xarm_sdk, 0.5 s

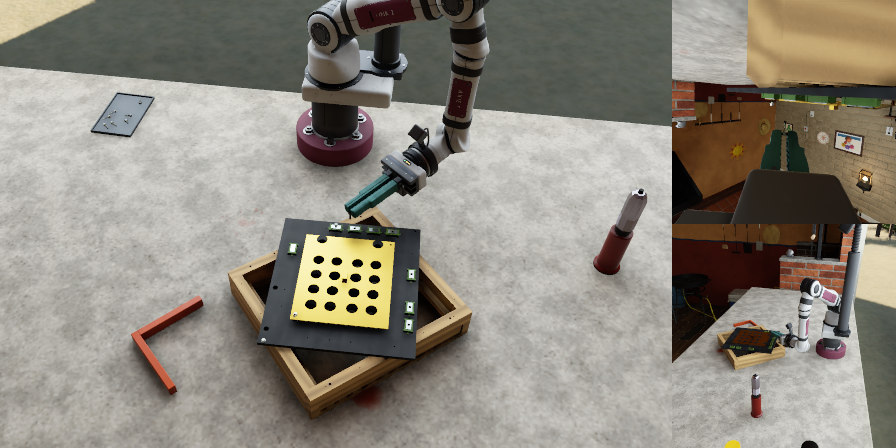R 317 82 122, 72 -68 -16, 69 72 3, 6. Camera 1135 170 966, -67 -10 -73, -15 99 0
arm.set_servo_cartesian([317.0, 82.5, 121.5, 167.7, 80.8, 124.4])
arm.set_gripper_position(62)

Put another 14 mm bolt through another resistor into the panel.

arm.set_servo_cartesian([312.9, 87.7, 101.8, 170.2, 81.6, 129.2])
arm.set_gripper_position(0)
